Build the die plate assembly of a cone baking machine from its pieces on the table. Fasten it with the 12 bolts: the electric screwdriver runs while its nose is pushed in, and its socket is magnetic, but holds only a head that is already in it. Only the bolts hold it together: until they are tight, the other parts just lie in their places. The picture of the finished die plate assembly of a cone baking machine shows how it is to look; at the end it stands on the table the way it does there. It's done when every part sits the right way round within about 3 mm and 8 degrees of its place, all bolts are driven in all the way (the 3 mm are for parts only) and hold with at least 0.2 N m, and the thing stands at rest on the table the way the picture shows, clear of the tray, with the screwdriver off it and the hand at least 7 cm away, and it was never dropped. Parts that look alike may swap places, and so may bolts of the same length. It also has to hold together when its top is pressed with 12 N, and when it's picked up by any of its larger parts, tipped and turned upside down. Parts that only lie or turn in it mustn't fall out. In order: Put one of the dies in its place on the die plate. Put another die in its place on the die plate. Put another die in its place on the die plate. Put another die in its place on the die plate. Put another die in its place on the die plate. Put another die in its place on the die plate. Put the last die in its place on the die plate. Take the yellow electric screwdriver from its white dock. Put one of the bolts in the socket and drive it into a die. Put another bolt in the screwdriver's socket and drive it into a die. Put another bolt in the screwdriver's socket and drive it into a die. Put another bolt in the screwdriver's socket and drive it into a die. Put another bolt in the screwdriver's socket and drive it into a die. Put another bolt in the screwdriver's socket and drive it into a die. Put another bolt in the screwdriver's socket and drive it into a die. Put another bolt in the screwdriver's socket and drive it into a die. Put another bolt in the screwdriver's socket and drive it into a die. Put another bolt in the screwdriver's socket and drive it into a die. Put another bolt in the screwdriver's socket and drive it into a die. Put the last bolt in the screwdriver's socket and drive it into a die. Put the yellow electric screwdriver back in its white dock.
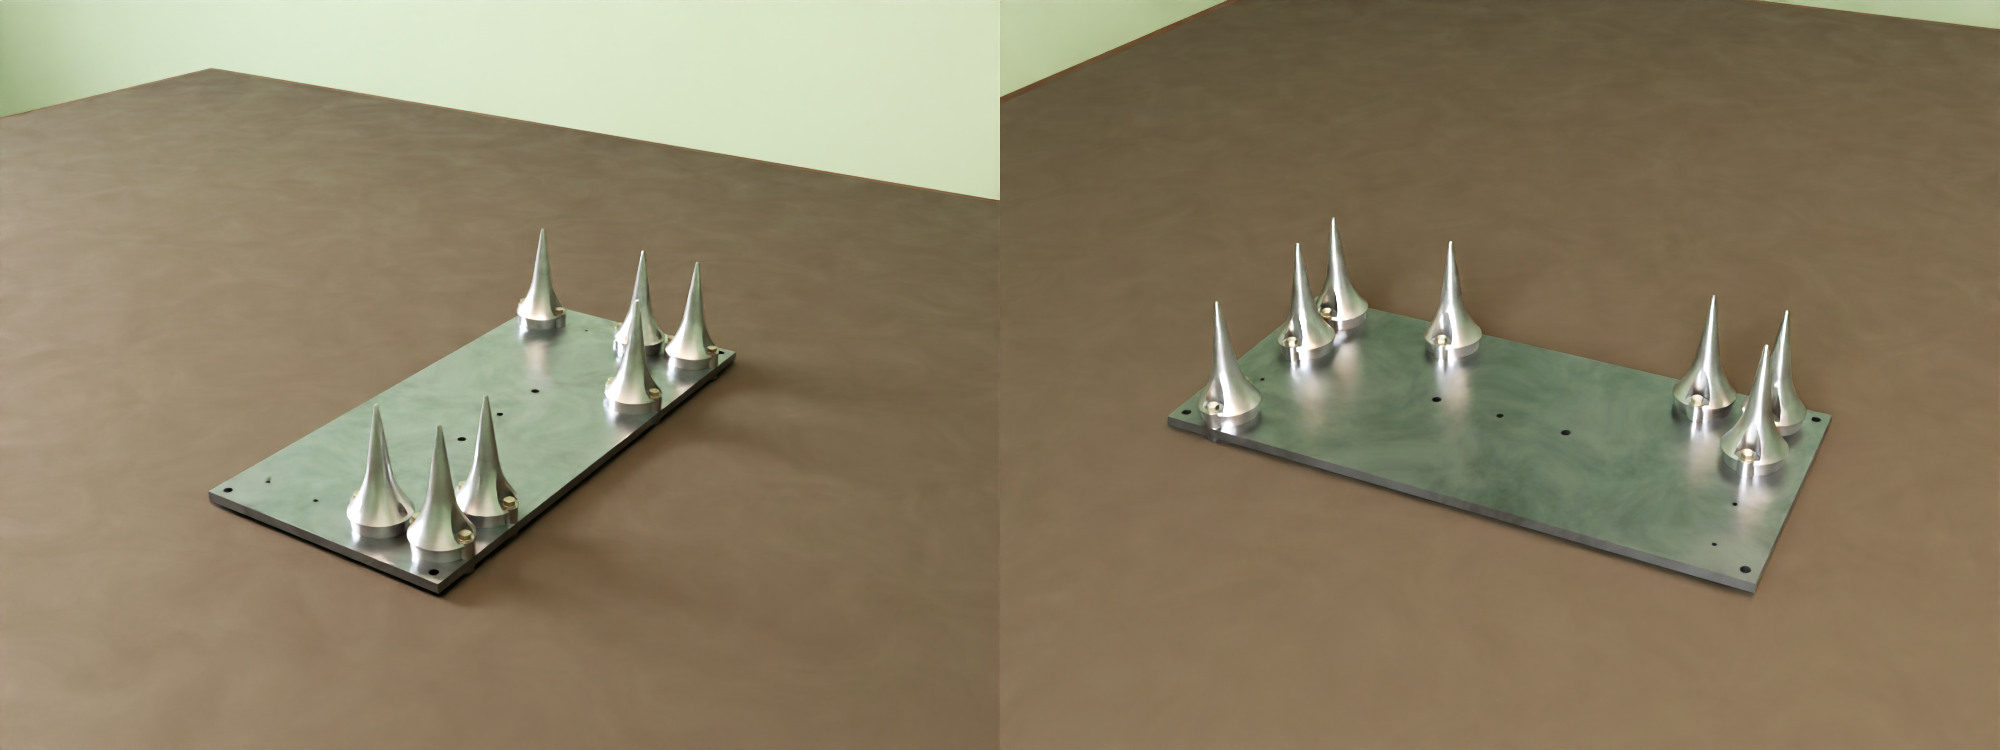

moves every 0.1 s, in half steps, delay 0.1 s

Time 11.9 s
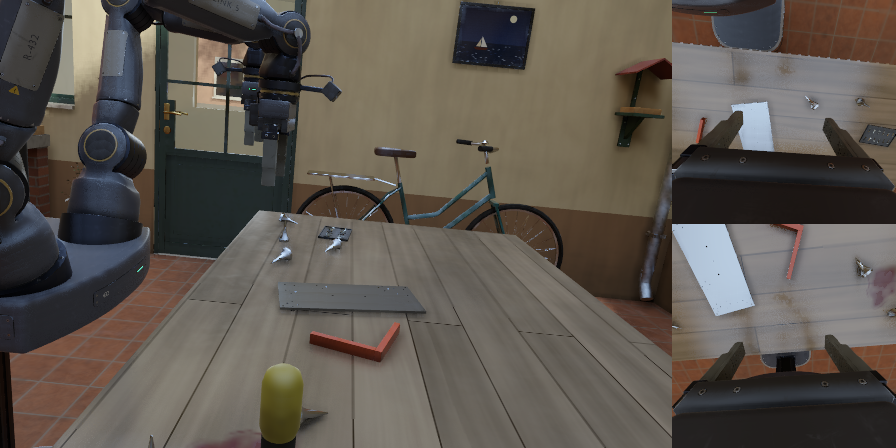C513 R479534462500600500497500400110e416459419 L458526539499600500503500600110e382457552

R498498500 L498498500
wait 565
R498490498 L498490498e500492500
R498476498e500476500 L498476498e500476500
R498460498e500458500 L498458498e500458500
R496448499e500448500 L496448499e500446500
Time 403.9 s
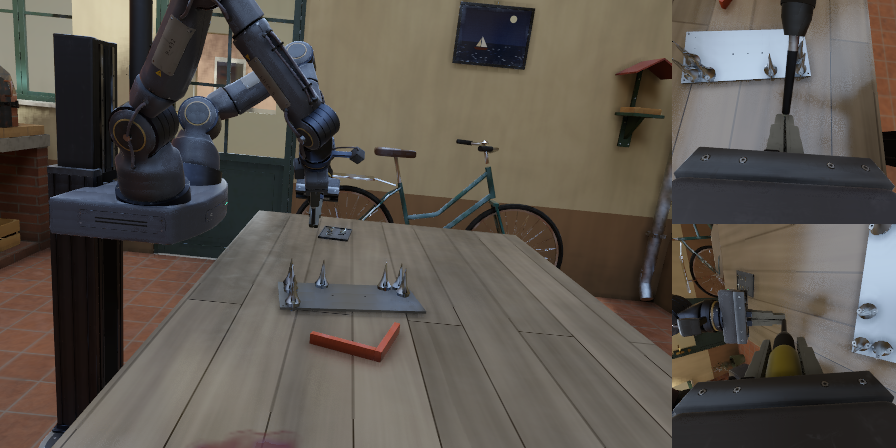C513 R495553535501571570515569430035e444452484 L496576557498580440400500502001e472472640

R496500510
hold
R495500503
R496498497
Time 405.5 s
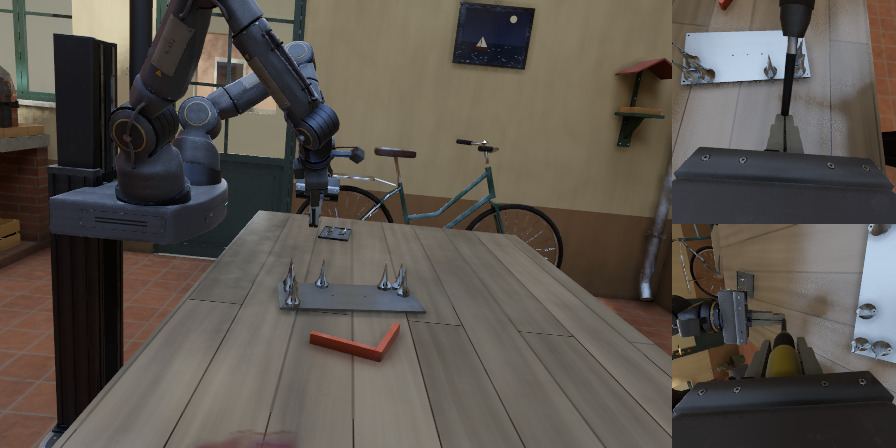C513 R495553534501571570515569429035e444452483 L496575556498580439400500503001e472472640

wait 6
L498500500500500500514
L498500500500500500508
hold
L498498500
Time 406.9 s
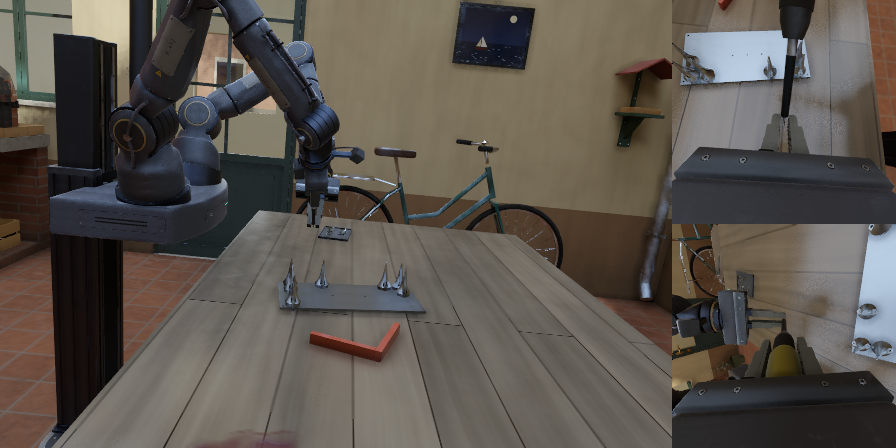C513 R495553535501571570515569429035e444452483 L496576556498580439400500503010e472472640

R493470468496500501500 L506460539
R489460454484500499500 L506456564503508492500
R487458445472500499500 L508464586509520485500
R485464443461500502500 L509484603516532478500
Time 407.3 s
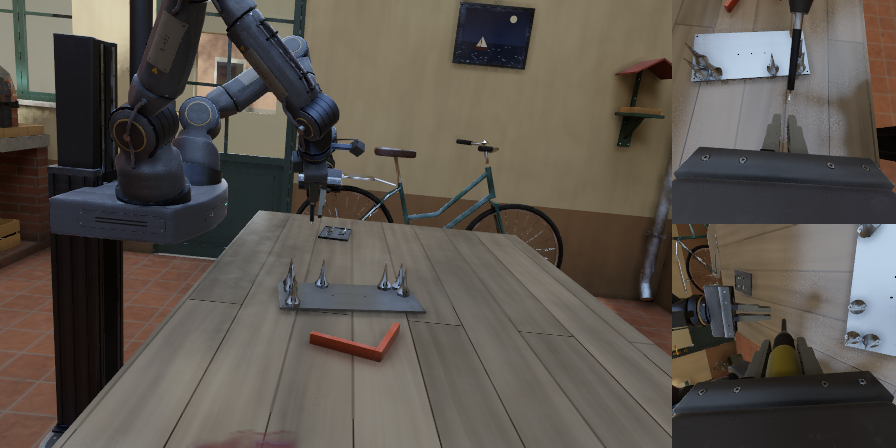C513 R494547527501576565515564424035e435447485 L497568566499581441400503506008e464465647

R483470444455500503500 L514502610518538475500e467490539
R484474447449500502500 L517514616523548473500
R484478451447500501500 L517516618525554472500
R484488451445500501500 L517514620527560470500
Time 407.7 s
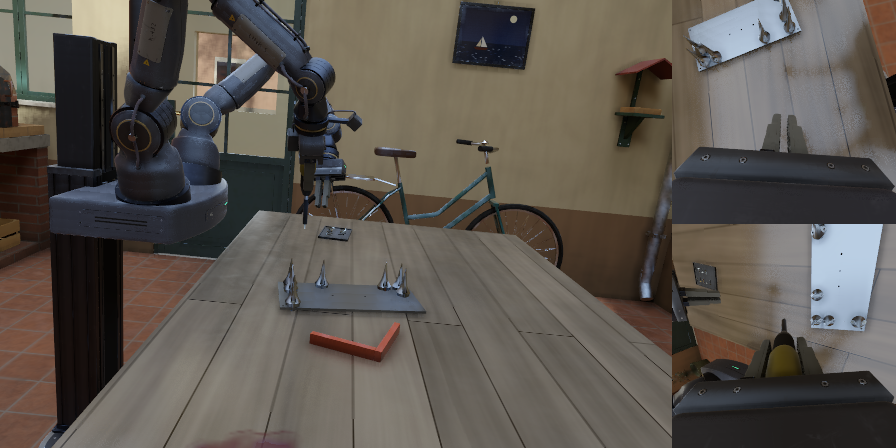C513 R491542515499593536514536408035e426442489 L500569589498588453409518537008e457463655

R483502453451500500500 L515512618527560474500
R488532464460500499500 L517514620528564476500e484504526
R491564478470500499500 L516516622530566479500
R493582493484500501500 L517516618529566483500
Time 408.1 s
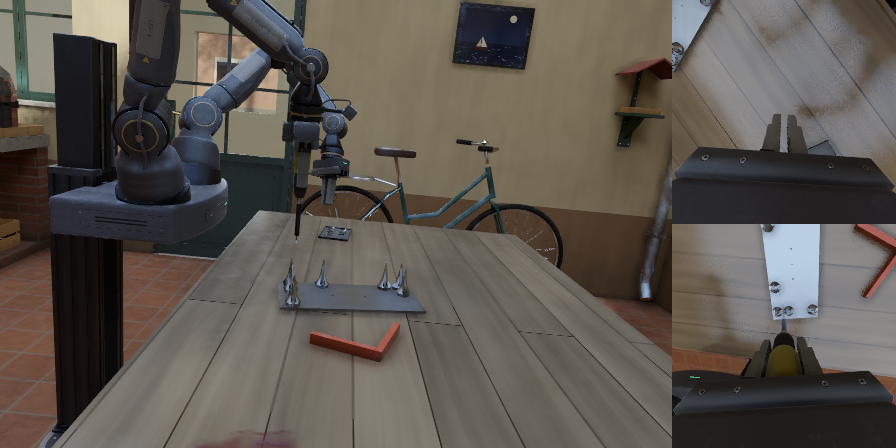C513 R488545507499600505514505401035e427441493 L504572614498596471439522576008e453464660

R494586499 L517518618529564486500
R498568502e554516519 L515534604524558490500
R499550504 L511556591523554494500
R502522502 L505578556519544495500e537546512
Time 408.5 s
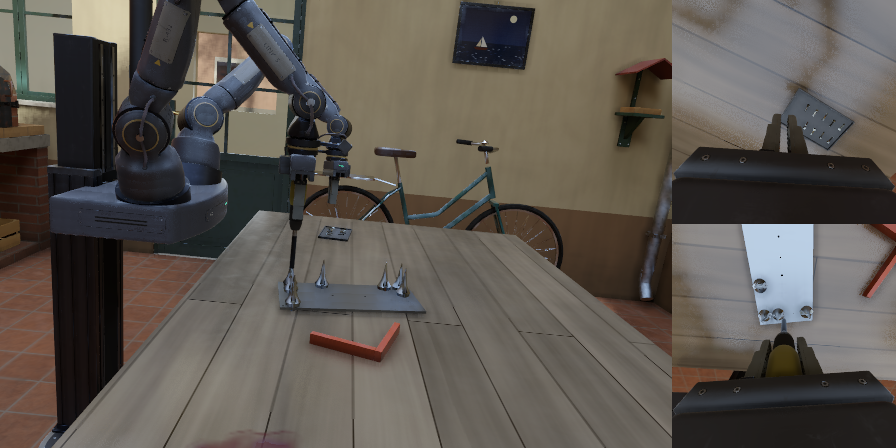C513 R488562507499600500514500401035e438445497 L507578637499599490480509597008e454468664

L500588522515536496500
R498498498 L497582504511522498500
R498498500 L498560498506510499500
L498532498
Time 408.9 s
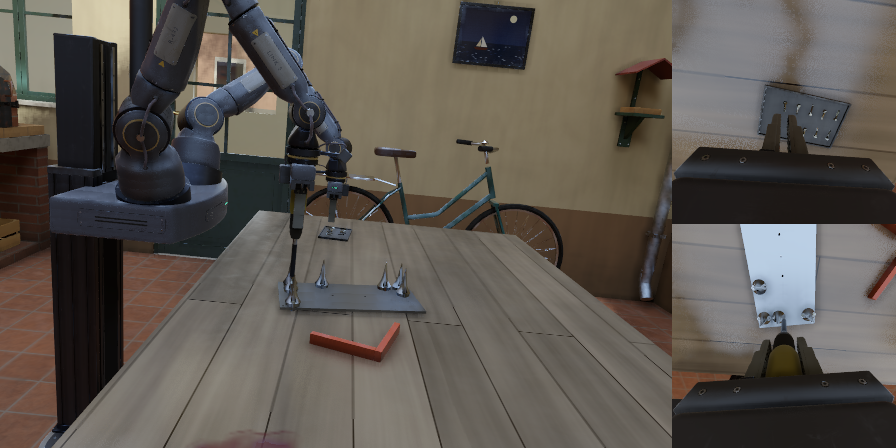C513 R488564507499600500514500401035e439445497 L508595643499600500502500600008e463477663

hold
hold
hold
hold
hold
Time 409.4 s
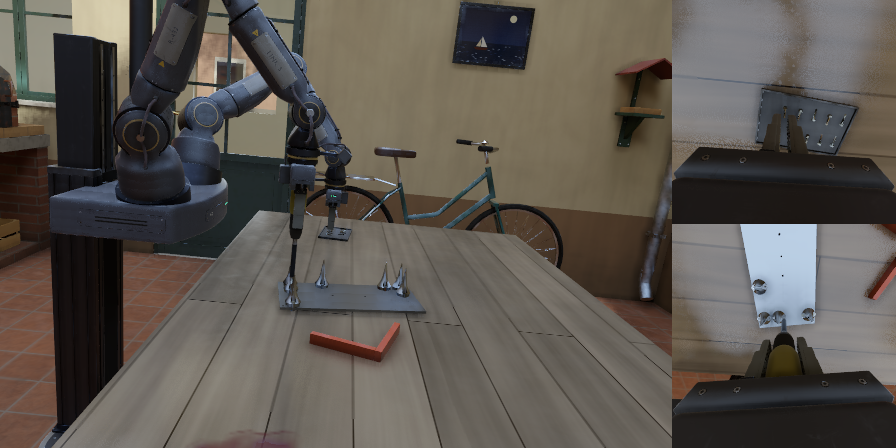C513 R488564507499600500514500401035e439445497 L508598642499600500502500600008e464478663

hold
hold
hold
hold
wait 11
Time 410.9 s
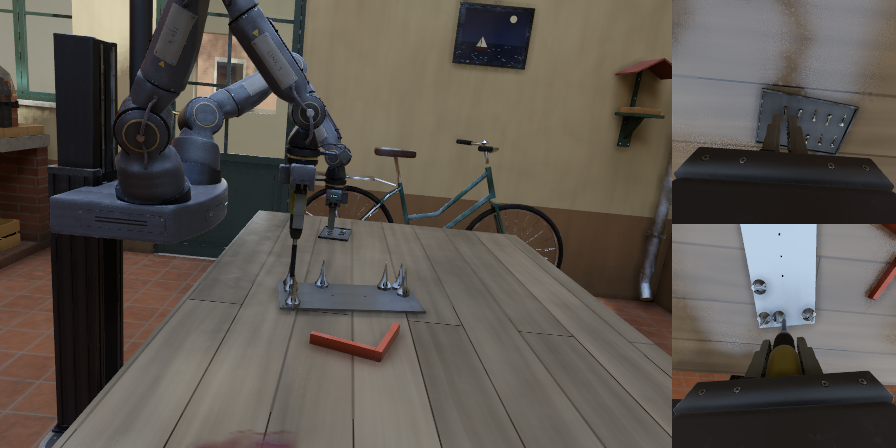C513 R488564507499600500514500401035e439445497 L508598642499600500502500600008e464478663

hold
hold
hold
hold
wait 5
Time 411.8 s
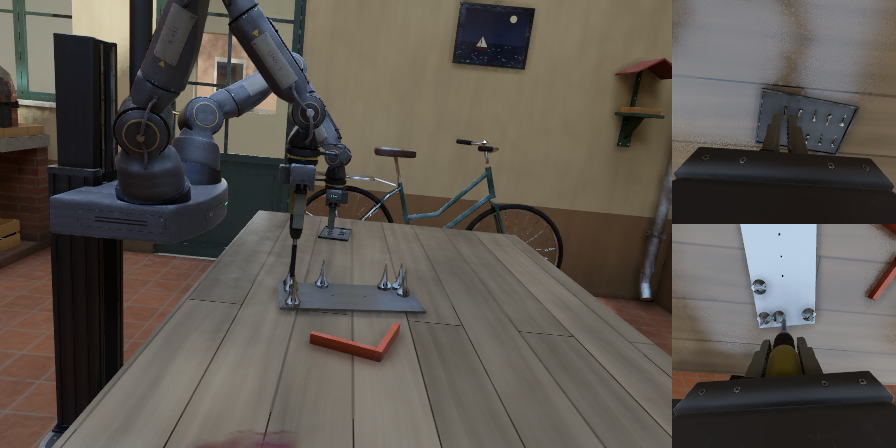C513 R488564507499600500514500401035e439445497 L508598642499600500502500600008e464478663

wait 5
L500500500
R500504500 L500508500
R500510498 L502516498500498498500
R500512498 L500520498
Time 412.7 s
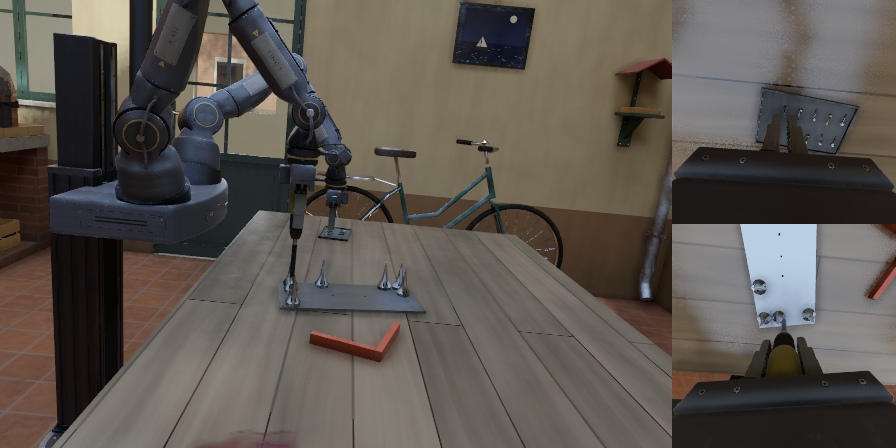C513 R488565507499600500514500401035e441445497 L508599642499600500502500600008e465479663

R498508498 L498516500
R498504500 L496510501
R496502499 L498504500
L498504500
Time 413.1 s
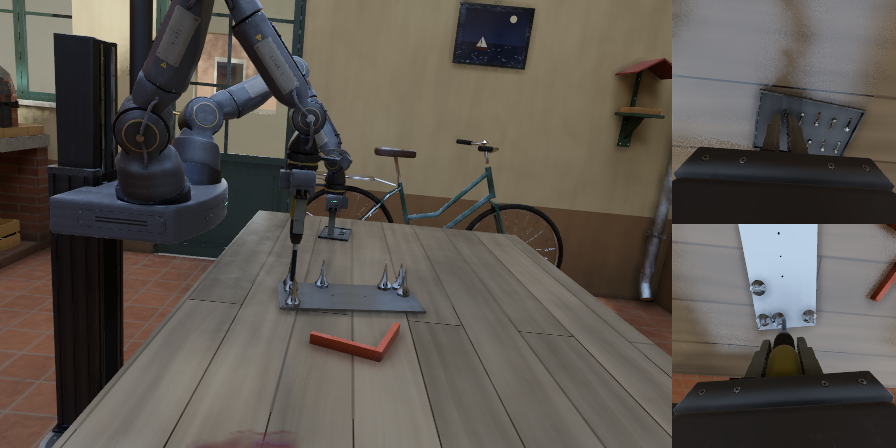C513 R488567507499600500514500401035e442446497 L508602643500600501501499600008e466481663

R498500500 L500502498
R498500500 L498502498
R498500498 L498502498
R496502497 L496502499
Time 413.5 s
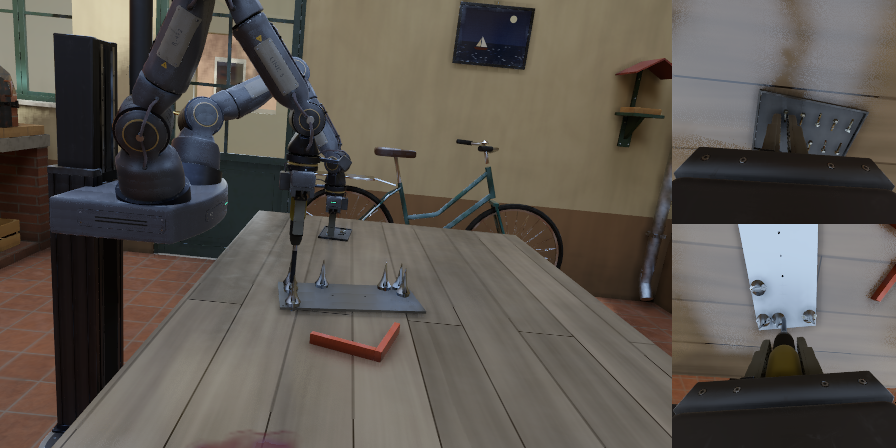C513 R488567507499600500514500401035e442446497 L508603642500600501501499600008e466481662

R496504499 L498502500
hold
hold
L498500500
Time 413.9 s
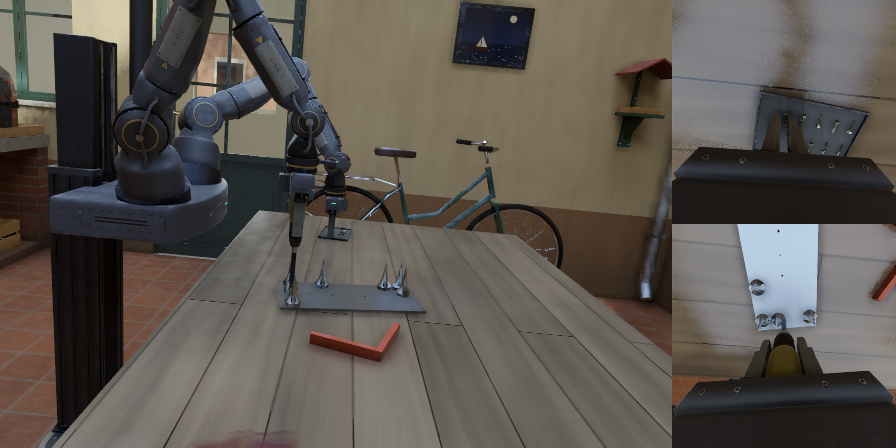C513 R488568507499600500514500401035e443446497 L508603642500600501501499600008e466481662

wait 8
R498500500 L498500500500500500492
R500506500
R500512500
R500514500
R498512500
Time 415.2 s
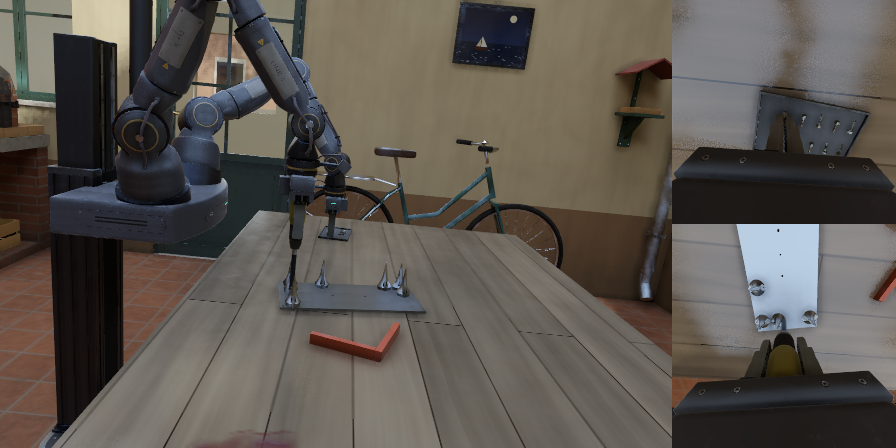C513 R488570507498600500514500401035e445447498 L508603642500600500501500600001e466481662

hold
R498506500
hold
R498506500
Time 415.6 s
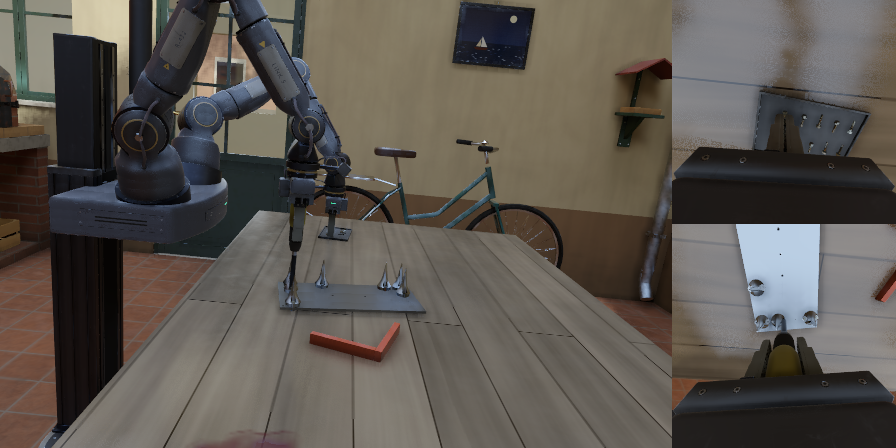C513 R488571507498600500514500401035e445448498 L508603642500600500501500600001e466481663

R498508500
hold
hold
R498508500
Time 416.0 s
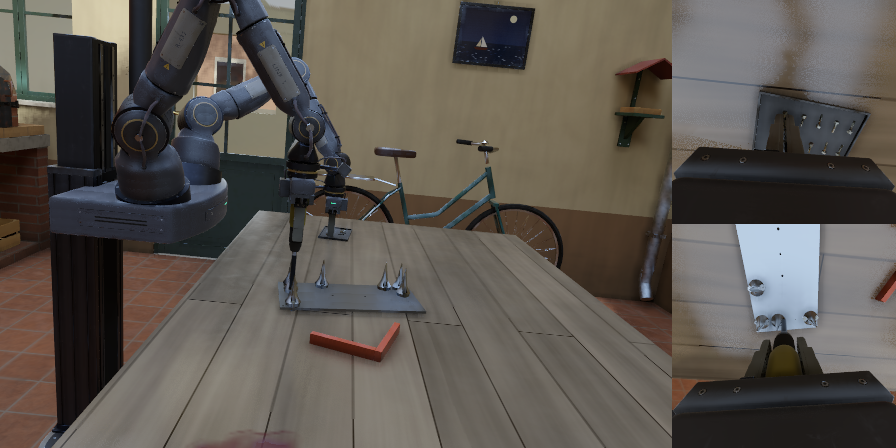C513 R488571507498600500514500401035e446448498 L508603642500600500501500600002e466481663

R498508500500500498500
L498492500
R498508500 L498472498
L498450486498494500500
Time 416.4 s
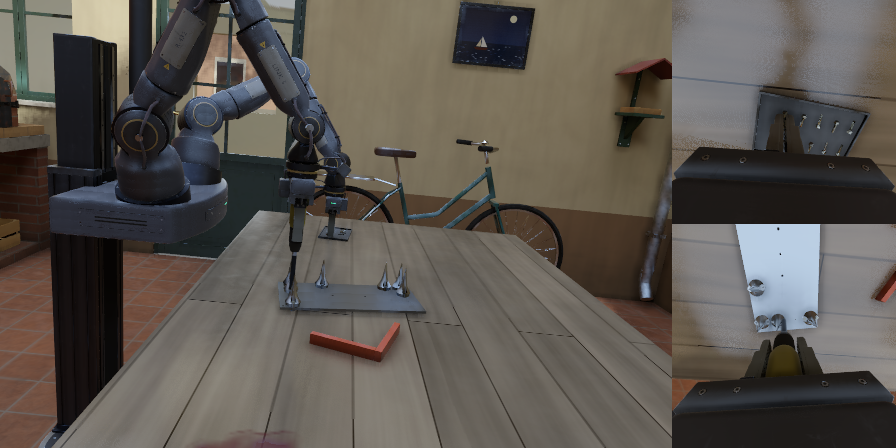C513 R488571507498600500514500401035e446448498 L508603642500600500501500600002e466480662

R498510498 L497436459492482501500e474464500
L493438432486468502500
L489450407479454505500
R498510498 L487464394476444508500
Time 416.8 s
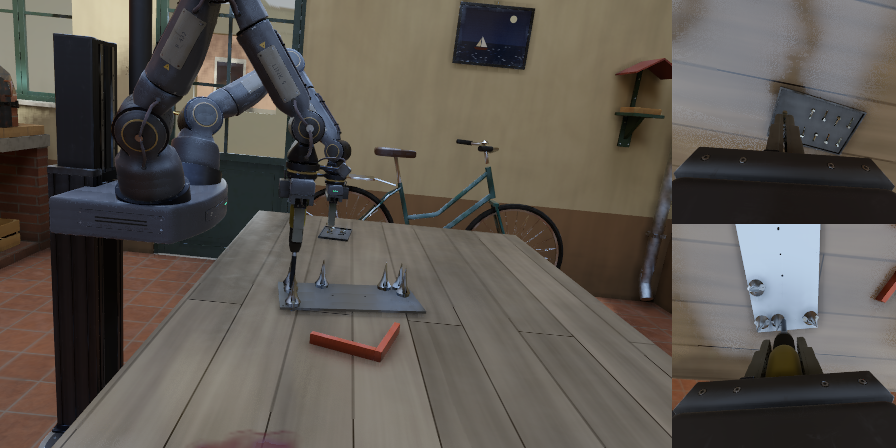C513 R488571507499600500514500401035e446448498 L507591633500600493485506599002e462473661

L483476394474436512500
R498510498 L481478392471430514500
L477478391469428517500
R498512500 L475478391468428523500
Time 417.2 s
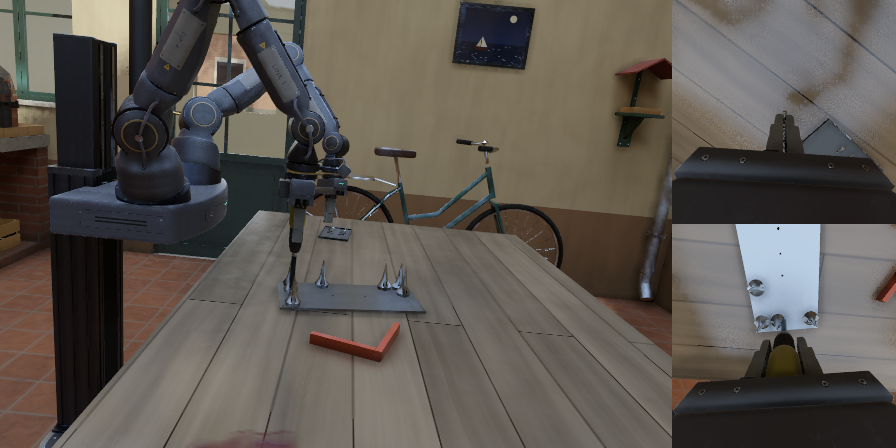C513 R488571507498600500514500401035e446448498 L504586610499597475441520578002e463470656

L475476393467430527500e509508497
L477476395468434531500
R498512500 L478476397470438532500
L482476398475444530500
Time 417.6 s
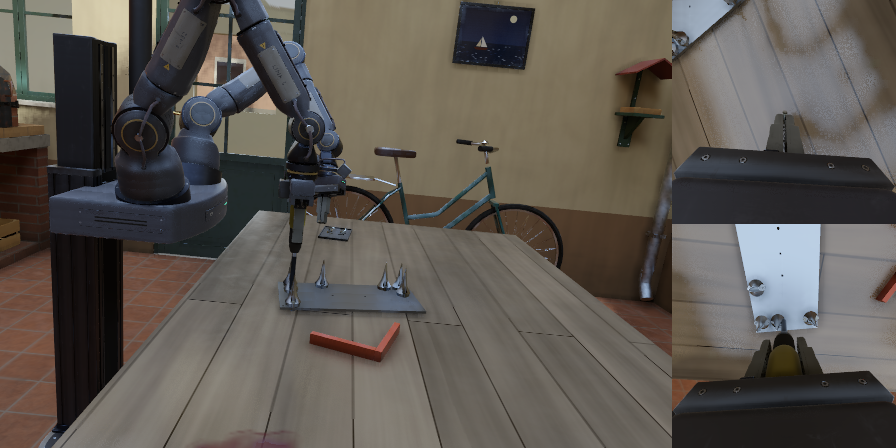C513 R488571507498600500514500401035e446448498 L500581588498588453408517536002e465471654

L483478404479456527500
L485480417482468521500
L490484438488480514500
L493488458494488509500
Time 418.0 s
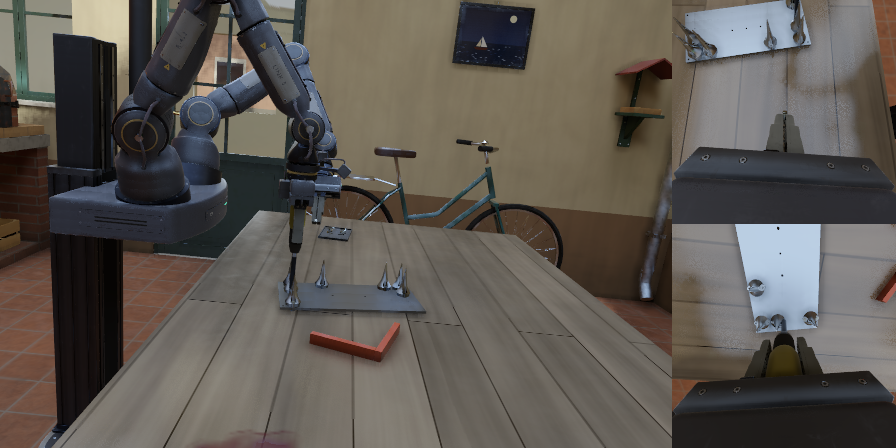C513 R488572507498600500514500401035e446448498 L497577570499581441400502506002e469472649

L496494477
R498512500
hold
hold
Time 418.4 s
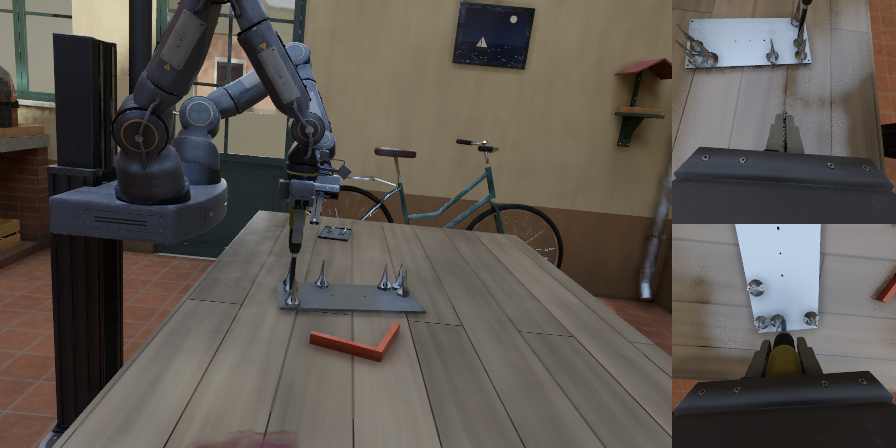C513 R488572507499600500514500401035e446448498 L496576566498580440400499502002e469472647

hold
L498498500
hold
hold
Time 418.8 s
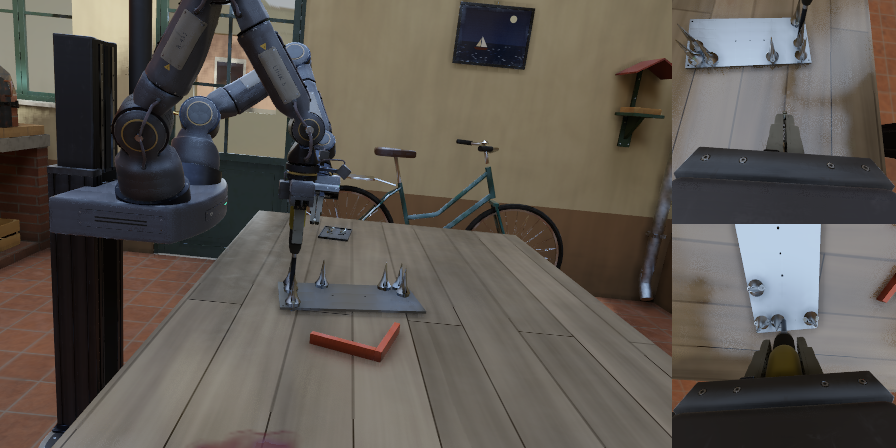C513 R488572507498600500514500401035e446448498 L496576566498580440400500502002e469472647

hold
hold
hold
hold
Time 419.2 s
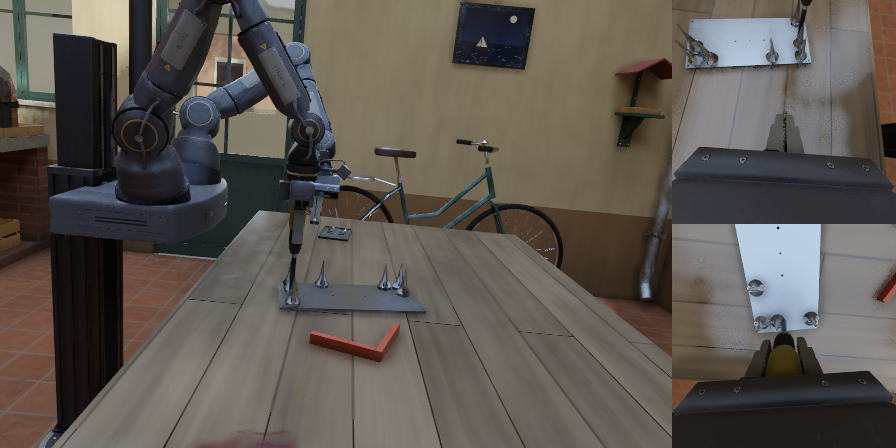C513 R488572507498600500514500401035e446448498 L496576566498580440400500502002e469472647

hold
hold
hold
hold
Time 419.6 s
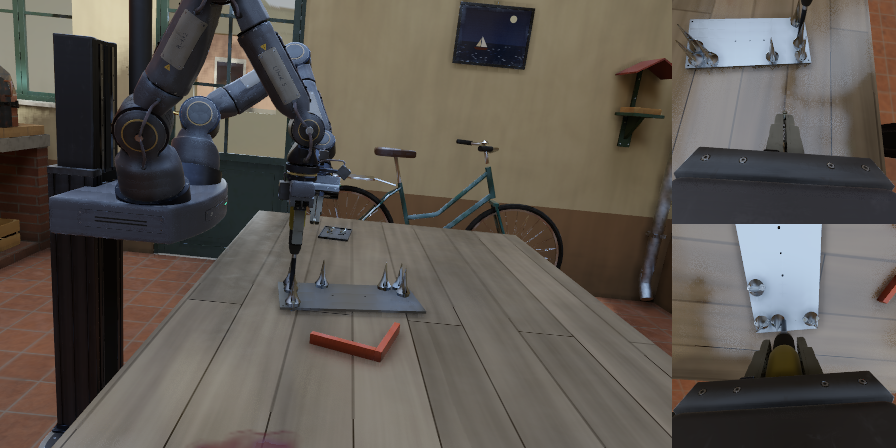C513 R488572507499600500515500401035e446448498 L496576566498580440400500502002e469472647

hold
hold
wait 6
R498494500
R498470500
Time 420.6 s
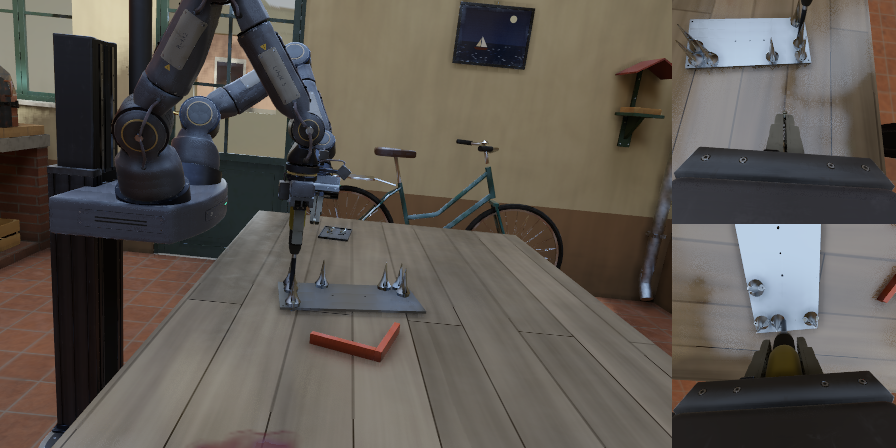C513 R488572507499600500514500401035e446448498 L496576566498580440400500502002e469472647

R498436498500498498500
R498406498504498499500
R500398500512500500500
R502400500524500500500
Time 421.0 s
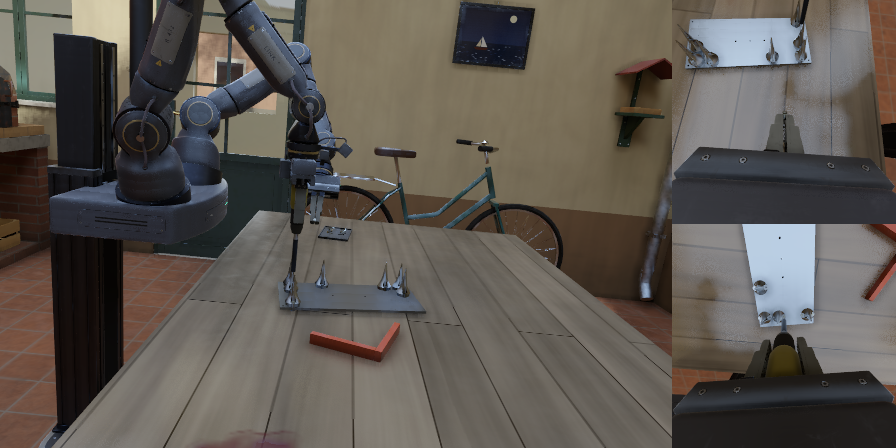C513 R489555507500600504515504401035e433443494 L496576566498580440400500502002e469472647

R504422513535500500500
R511446534545500499500
R514470551549500500500
R515484557551500498500
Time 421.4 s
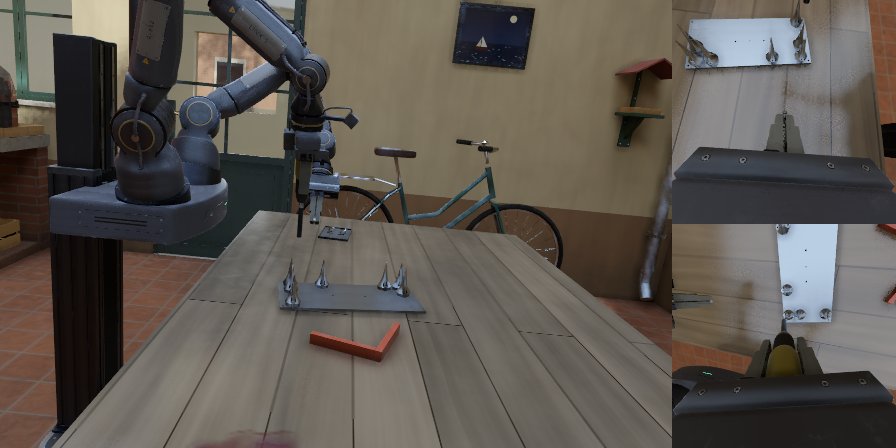C513 R491544512499595532514532406035e427443489 L496576566498580440400500502002e469472647

R514492561551500498500
R514494561549500498500
R515500567543500499500
R513506571535500500500
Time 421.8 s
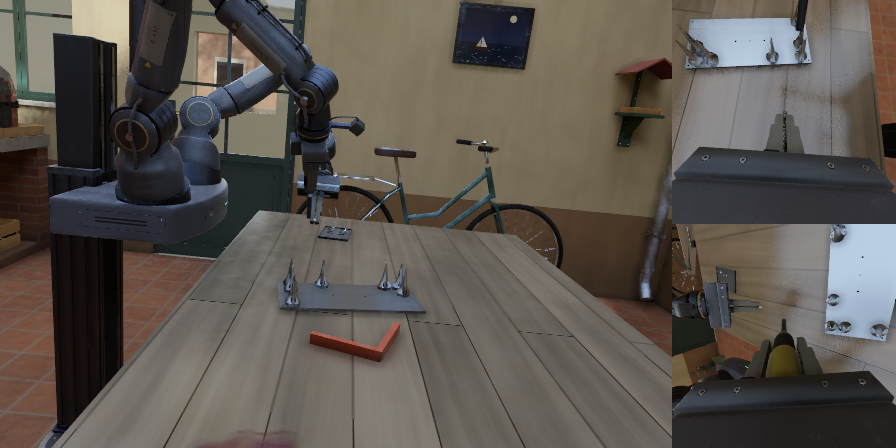C513 R494543525500578562515562423035e434446485 L496576566498580440400500502002e469472647

R507514566524502500500
R504520551512502498500
R499518532504500499500
R498508514
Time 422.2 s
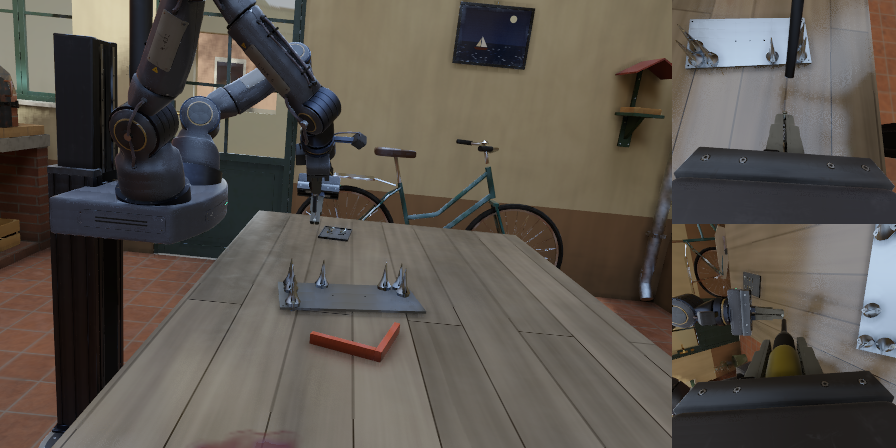C513 R496546536501571571515570430035e440450484 L496576566498580440400500502002e469472647

hold
R498498500
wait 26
R498498502
R500508512
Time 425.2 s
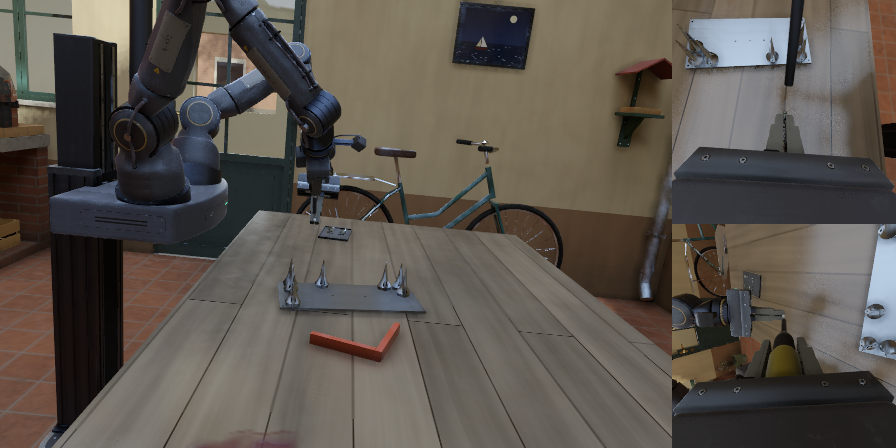C513 R496547537501571571515570430035e440450484 L496576566498580440400500502002e469472647

R500518524
R500522526
R499516520
R498510514
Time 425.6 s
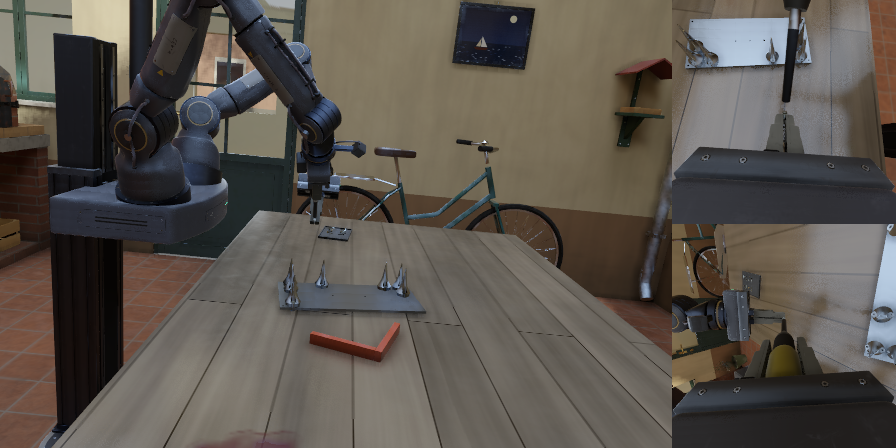C513 R496551541501571571515570430035e444452485 L496576566498580440400500502002e469472647

R498506510
R496506510
R498506510
R498506512
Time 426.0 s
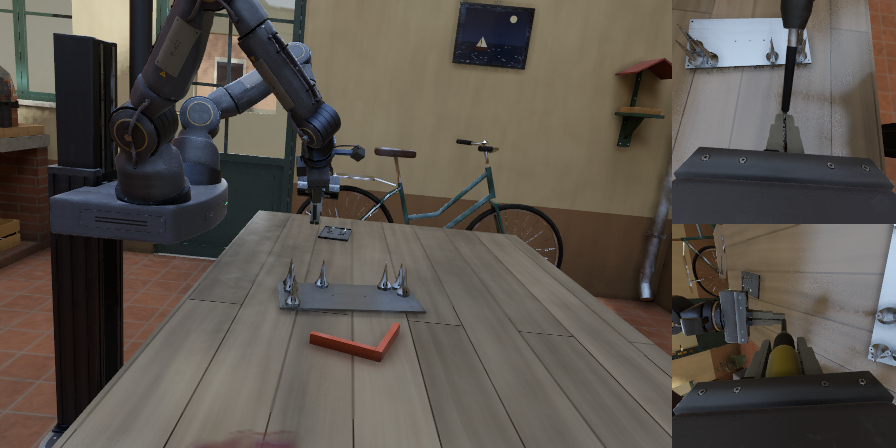C513 R496553543501571571515570430035e446452485 L496576566498580440400499502002e469472647

R498506514
R497506516 L498496498498500500500
R496502513 L497494495
hold
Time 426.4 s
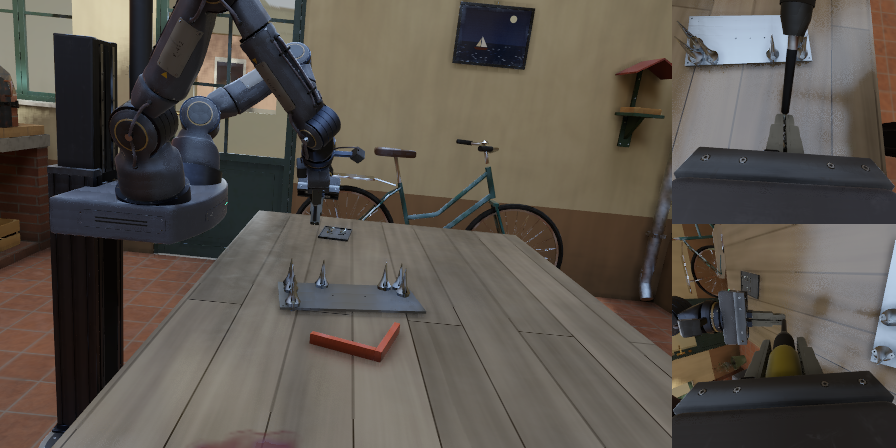C513 R496554545501571570515569430035e447453486 L496576567498580440400499502001e469472647

hold
R496498499
R497496493
R495498491
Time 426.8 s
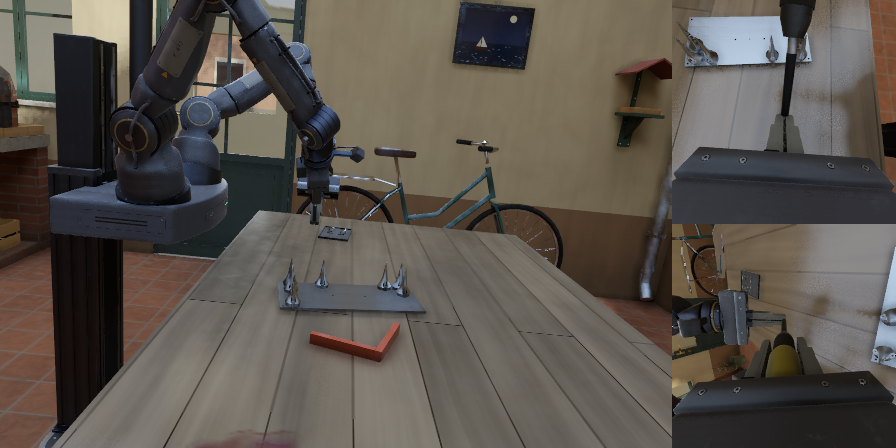C513 R496553545501571571515570430035e446453486 L496576566498580440400499502001e469472648

hold
hold
hold
hold
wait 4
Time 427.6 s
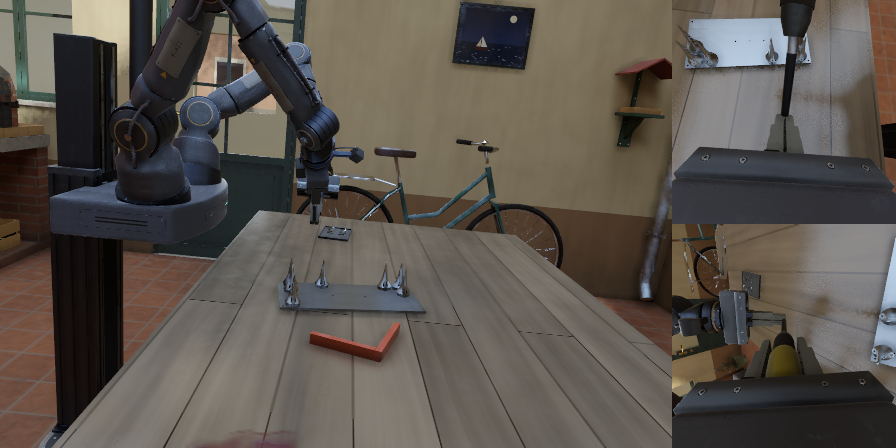C513 R496553544501570571515570431035e446453485 L496576566498580440400499502001e469472648

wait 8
L500498500500500500515
L500498500500500500508
hold
R498498502
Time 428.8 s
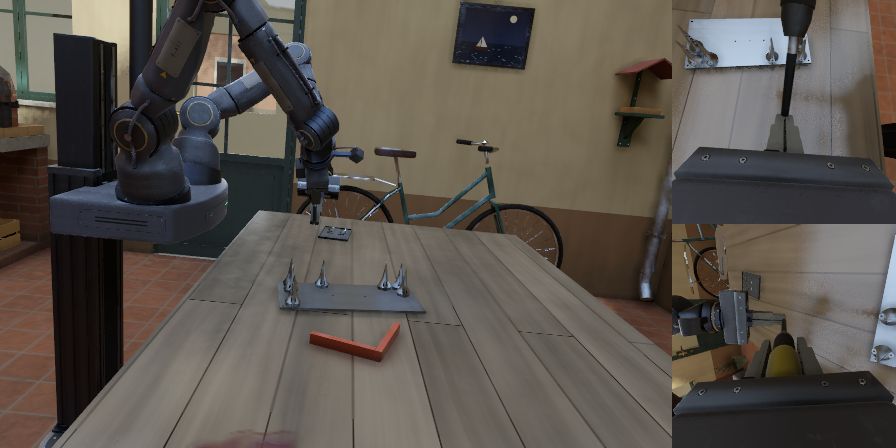C513 R496553544502570571515570431035e446453485 L496576566498580440400499502001e469472647

hold
hold
R499494494 L497492506
R497480479498500500500 L499474518
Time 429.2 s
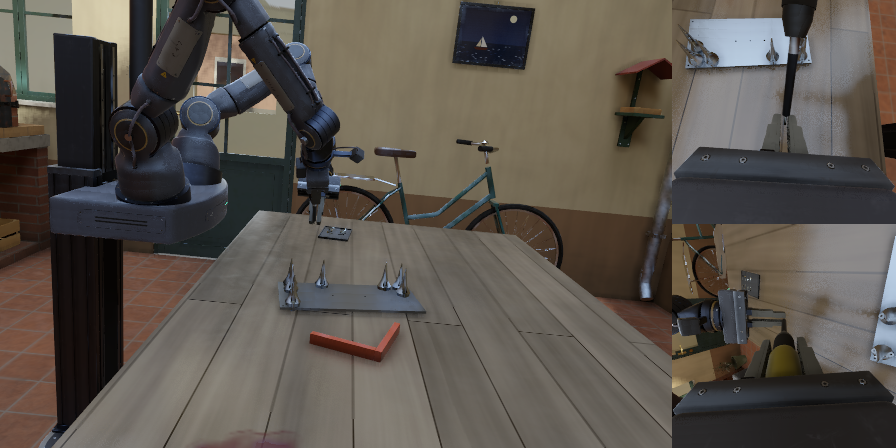C513 R496553544501571571515570430035e446453485 L496575566498580440400499502008e469472648

R496468463492500501500 L502460537502496502500e465476527
R488458449480502501500 L509460566507486509500
R483460442467500501500 L518476590512476516500
R481462442457500501500 L525492605517466521500
